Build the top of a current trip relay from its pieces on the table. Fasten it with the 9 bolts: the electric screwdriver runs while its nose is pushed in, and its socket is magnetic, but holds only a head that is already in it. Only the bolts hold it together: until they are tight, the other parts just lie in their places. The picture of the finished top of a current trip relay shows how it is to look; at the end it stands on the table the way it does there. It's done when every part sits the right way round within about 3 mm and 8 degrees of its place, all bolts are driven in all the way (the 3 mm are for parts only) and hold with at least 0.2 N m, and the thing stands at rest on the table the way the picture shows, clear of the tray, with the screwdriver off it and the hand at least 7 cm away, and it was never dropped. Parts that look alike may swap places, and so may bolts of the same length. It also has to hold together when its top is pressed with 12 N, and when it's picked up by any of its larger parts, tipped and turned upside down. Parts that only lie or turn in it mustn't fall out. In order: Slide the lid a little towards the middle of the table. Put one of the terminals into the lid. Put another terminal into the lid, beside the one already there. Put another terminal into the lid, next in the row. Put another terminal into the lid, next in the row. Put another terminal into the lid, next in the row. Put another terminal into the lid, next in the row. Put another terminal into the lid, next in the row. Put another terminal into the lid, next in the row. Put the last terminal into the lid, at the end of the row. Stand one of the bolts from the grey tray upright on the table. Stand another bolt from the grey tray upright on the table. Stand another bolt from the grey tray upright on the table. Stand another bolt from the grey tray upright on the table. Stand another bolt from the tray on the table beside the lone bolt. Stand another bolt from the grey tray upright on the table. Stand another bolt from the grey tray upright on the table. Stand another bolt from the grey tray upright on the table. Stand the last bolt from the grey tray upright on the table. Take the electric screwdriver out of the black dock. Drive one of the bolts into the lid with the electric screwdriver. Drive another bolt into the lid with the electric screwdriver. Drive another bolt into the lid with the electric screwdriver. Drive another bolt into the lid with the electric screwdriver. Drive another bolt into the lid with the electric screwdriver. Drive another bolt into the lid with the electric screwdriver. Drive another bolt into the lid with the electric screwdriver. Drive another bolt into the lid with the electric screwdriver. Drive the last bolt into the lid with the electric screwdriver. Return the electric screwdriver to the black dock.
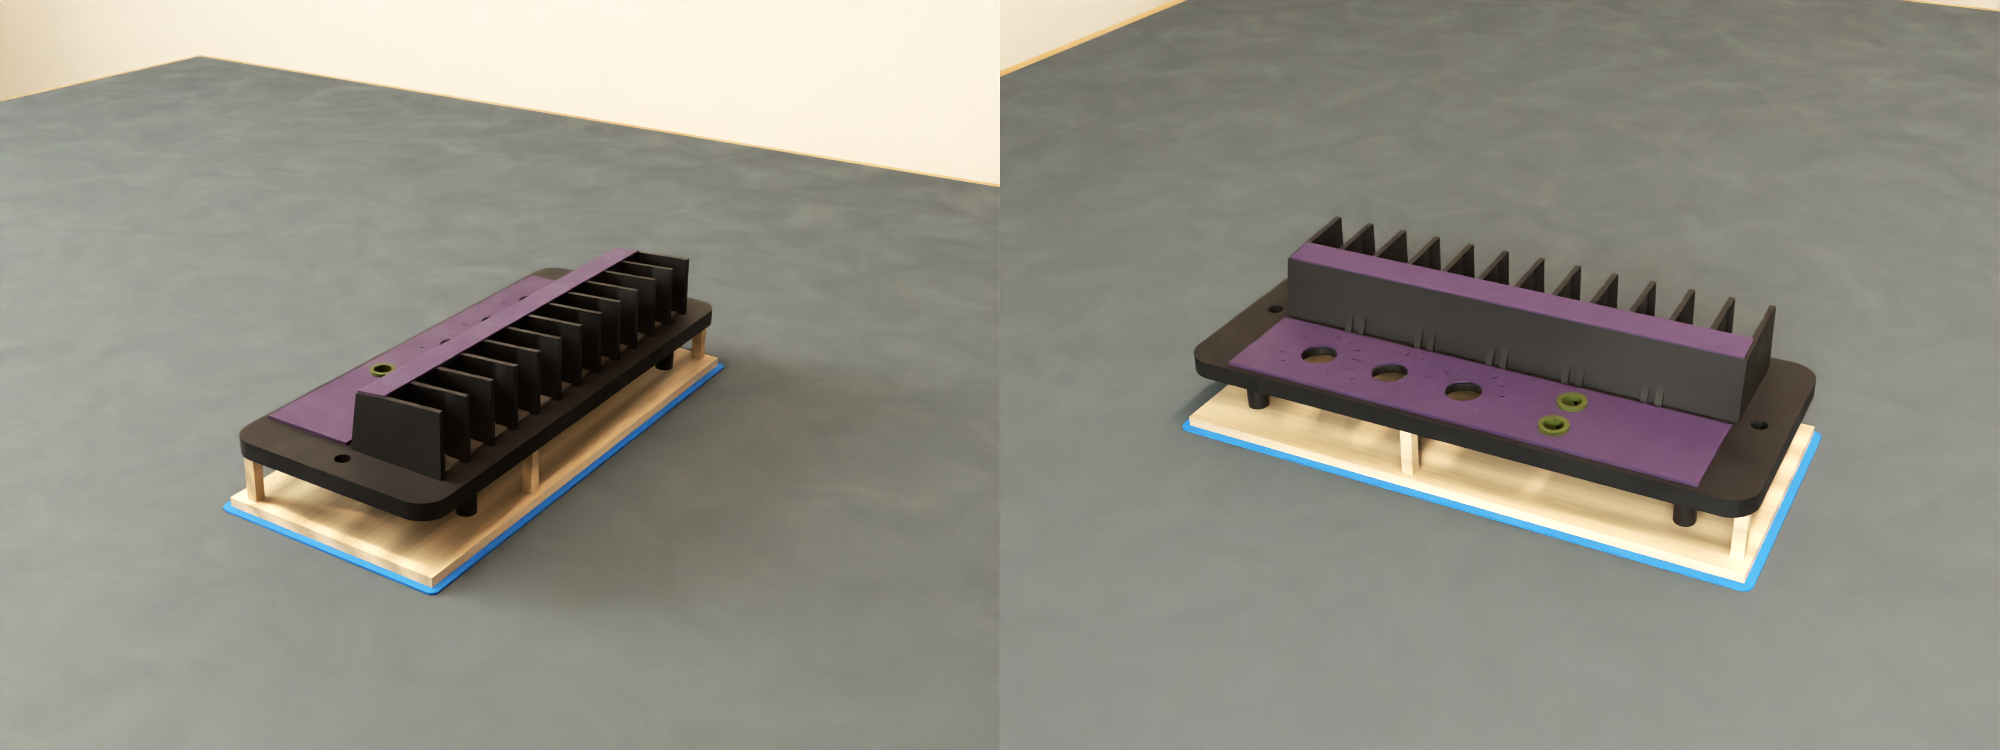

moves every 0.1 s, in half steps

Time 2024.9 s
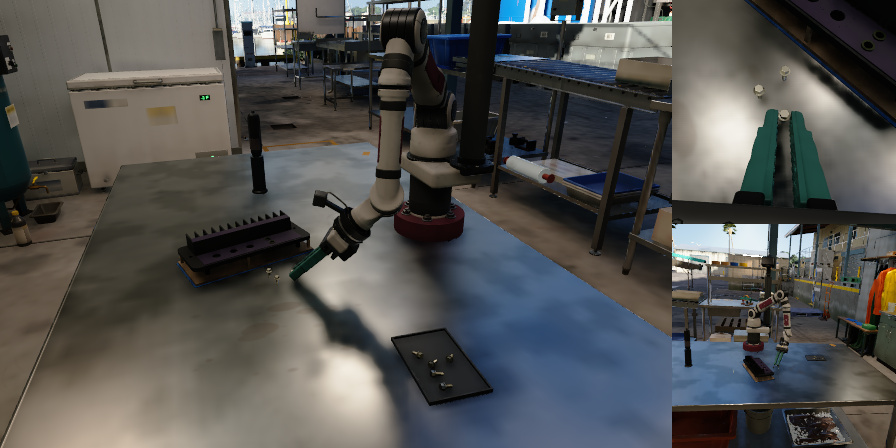C523 R476616457430569516524501597011

hold
hold
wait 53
R502498500
R504494500
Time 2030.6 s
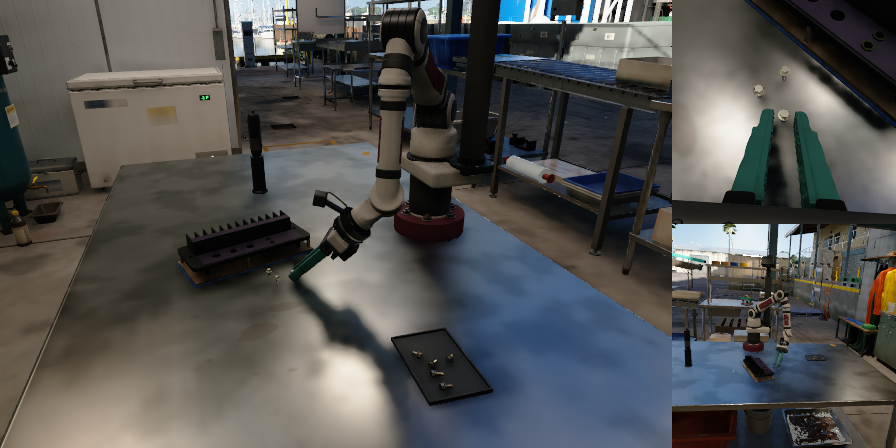C523 R476616457430569516524501597019

R508486498
R514476495498504502500
R518472491492508504503
R520476487484516507500
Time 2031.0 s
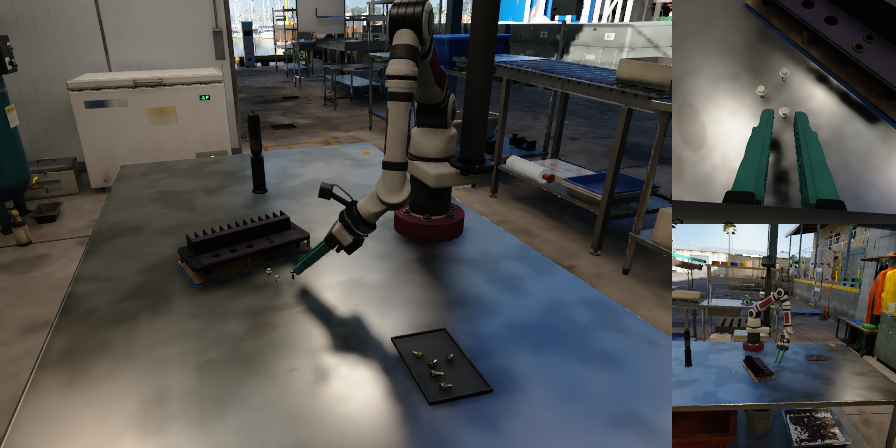C523 R479612456429569516526504596019

R519484481480522511500
R517492479478526511497
R515498481476526511500
R515498481474526511500
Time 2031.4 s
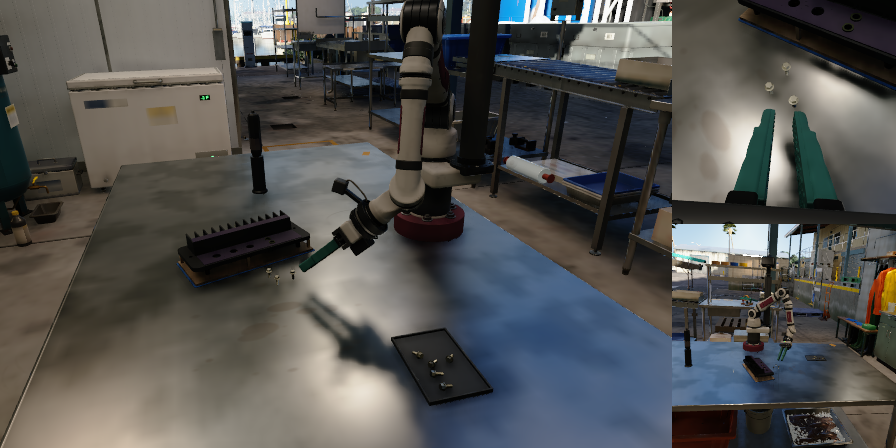C523 R483609452427566518540519590017

R515498481474526513500
R515500479474526511500
R515500481476526511500
R513498481476526511500
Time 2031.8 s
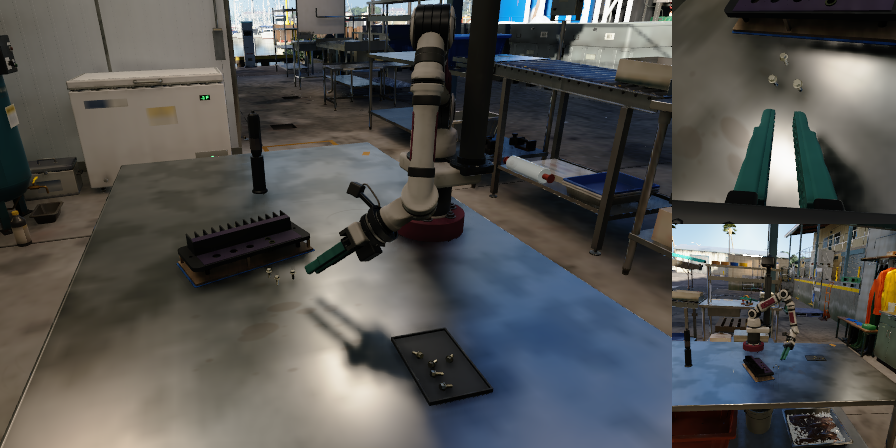C523 R486609448425563521555541573017

R515500479474524509500
R515500479474524509500
R515498479474526511500
R515498479474526511500
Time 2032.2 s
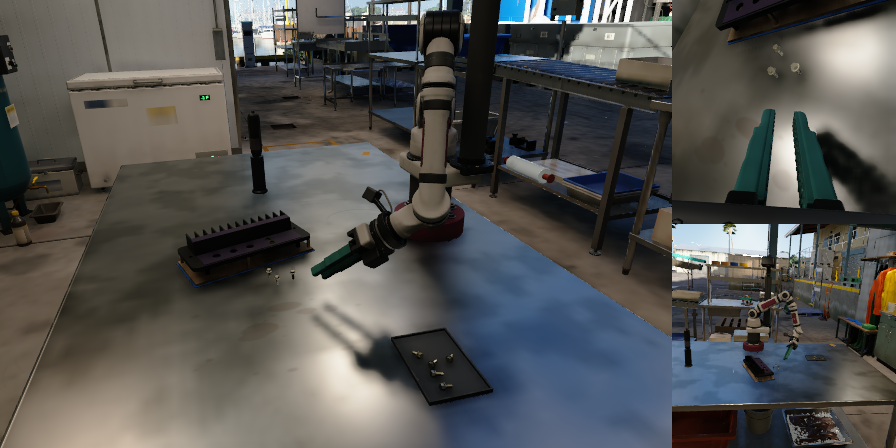C523 R490609443424561524563558552017

R515500479474526509500
R515502479474526509500
R515500479474526509500
R517500479474524509500
